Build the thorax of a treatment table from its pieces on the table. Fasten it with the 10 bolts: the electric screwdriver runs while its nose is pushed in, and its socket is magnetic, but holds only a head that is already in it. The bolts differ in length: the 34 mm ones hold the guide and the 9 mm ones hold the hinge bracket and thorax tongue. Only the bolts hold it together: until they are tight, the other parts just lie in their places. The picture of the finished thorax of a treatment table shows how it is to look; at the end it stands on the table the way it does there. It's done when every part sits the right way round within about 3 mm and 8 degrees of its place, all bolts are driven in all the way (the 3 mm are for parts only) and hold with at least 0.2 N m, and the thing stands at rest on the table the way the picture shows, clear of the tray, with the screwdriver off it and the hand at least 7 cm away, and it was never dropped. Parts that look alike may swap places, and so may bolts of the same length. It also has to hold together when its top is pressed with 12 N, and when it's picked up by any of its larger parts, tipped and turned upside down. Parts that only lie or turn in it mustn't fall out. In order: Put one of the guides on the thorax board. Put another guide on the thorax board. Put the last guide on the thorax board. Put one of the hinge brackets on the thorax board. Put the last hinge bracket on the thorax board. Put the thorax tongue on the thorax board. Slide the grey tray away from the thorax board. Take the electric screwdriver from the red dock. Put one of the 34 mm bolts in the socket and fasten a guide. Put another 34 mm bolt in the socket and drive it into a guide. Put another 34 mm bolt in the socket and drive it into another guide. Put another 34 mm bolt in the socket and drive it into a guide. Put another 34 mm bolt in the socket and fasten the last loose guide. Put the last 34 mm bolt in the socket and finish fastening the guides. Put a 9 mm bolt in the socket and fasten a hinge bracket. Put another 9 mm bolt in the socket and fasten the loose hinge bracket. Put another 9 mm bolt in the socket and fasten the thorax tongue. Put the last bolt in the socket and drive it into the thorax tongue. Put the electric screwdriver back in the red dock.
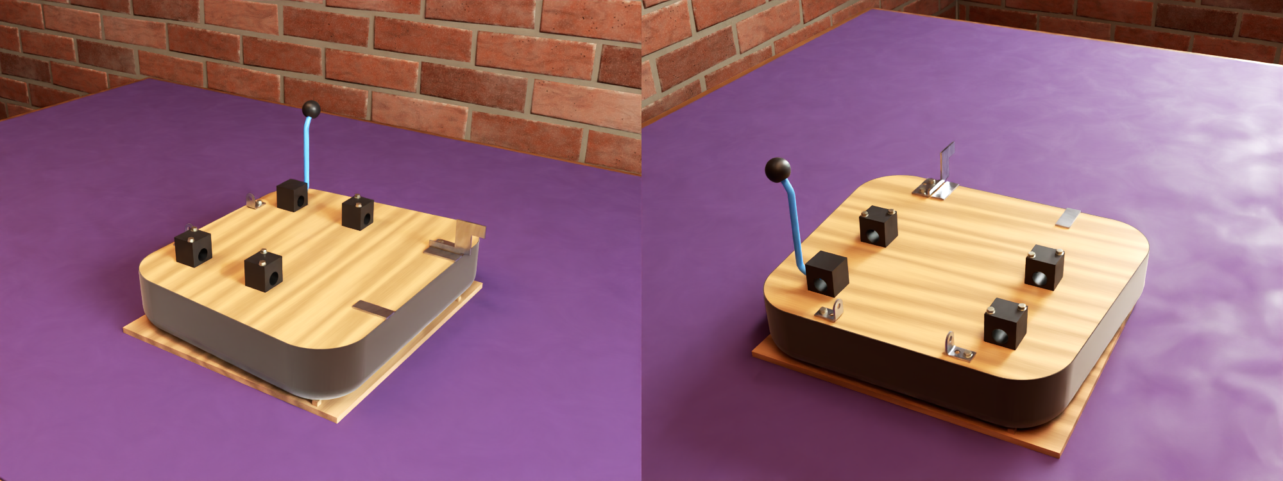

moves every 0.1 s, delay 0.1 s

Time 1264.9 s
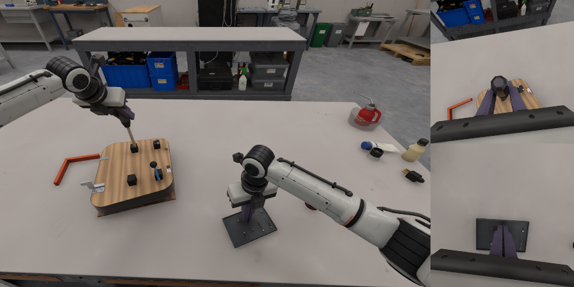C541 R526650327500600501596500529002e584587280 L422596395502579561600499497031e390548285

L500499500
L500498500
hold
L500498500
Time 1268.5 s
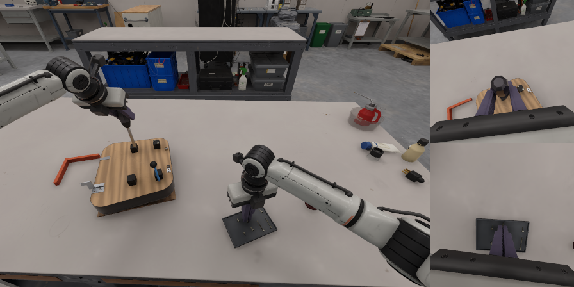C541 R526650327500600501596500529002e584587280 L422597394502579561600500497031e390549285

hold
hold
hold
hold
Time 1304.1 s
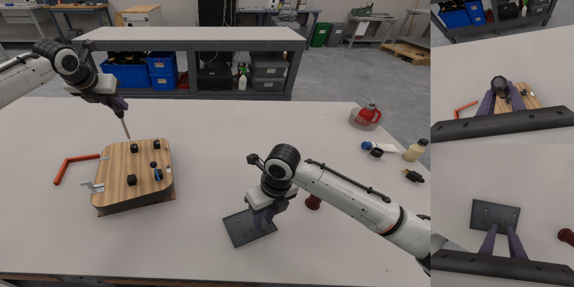C541 R537643320500600501592500540029e596585275 L417589398502579561600499497031e392545286

L500505500
L500506500
hold
hold
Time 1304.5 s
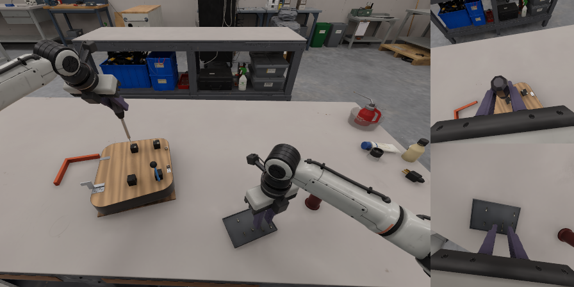C541 R537643320500600501592500540029e596585275 L417590398502579561600499497031e392545287

hold
L500497499
hold
hold
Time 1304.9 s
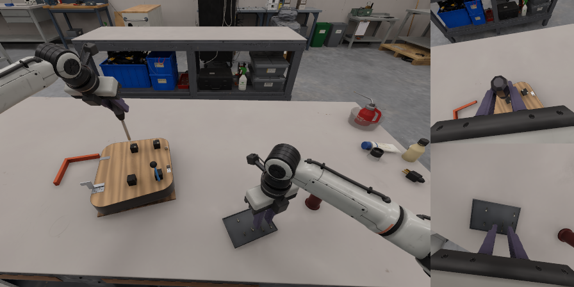C541 R537643320500600500592500540029e596585275 L417591398502579561600499497031e392546286

hold
hold
hold
hold
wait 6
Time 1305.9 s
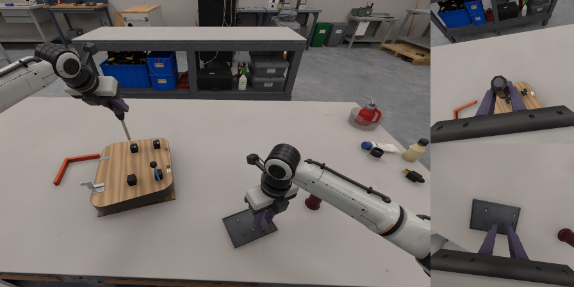C541 R537643320500600500592500540029e596585275 L417591398502579561600499497031e392545286

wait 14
R500500500500500500480 L500500500
R500501500 L500504500
R500502500 L500508499
R500504500 L500509499
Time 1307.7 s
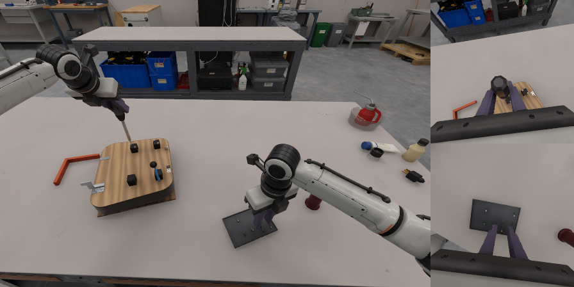C541 R537644320500600500592500540009e596585275 L417593398502579561600499497031e392546286

R501506500 L500509499
R501508500 L500507499
R501508501 L500505499
R500507501 L500505499
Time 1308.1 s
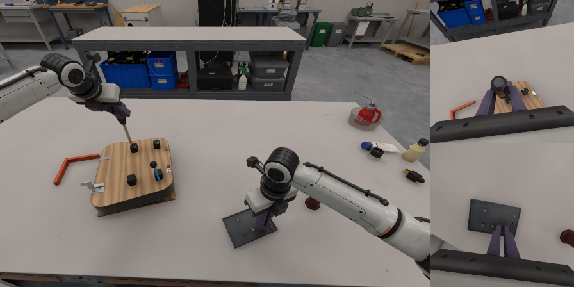C541 R537647320500600500592500540009e596586274 L417596398502579561600499497031e392548286

R499507500 L500506499e500498500
R500506500e501503500 L500506499
R500505500 Le500501500
R500503500e500503500 L500506499
